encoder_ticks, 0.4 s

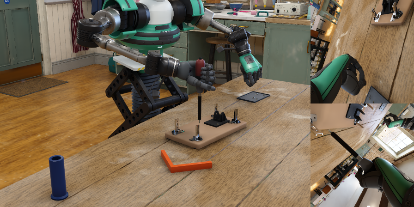R joints 91 60 -96 74 -4 31 -11, 708 -285 227, 98 16 -10, -18 96 -24, 0, tips 36 62 103, 20 36 70, 5 35 71, -9 31 68, -22 29 67. L joints 57 46 -56 113 42 -86 29, 501 161 95, -10 26 -96, -92 34 19, 0, tips 17 -43 106, 19 -51 107, 7 -45 63, -10 -43 56, -22 -42 51. Torso joints 228. Base. Camera 1612 -1289 594, -73 60 -31, 64 77 -1
3086,2736,952,2895,2004,2399,1924,0,36,62,103,20,36,70,5,35,71,-9,31,68,-22,29,67,2692,2570,1414,3336,2524,1071,2378,0,17,-43,106,19,-51,107,7,-45,63,-10,-43,56,-22,-42,51,228,0,0,2048

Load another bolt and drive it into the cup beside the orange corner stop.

3016,2718,987,2865,2033,2405,1863,0,35,65,102,21,46,59,5,41,54,-10,39,46,-21,39,44,2732,2557,1404,3266,2649,1044,2167,0,21,-62,91,24,-33,94,7,-45,63,-11,-43,56,-21,-42,51,228,0,0,2048
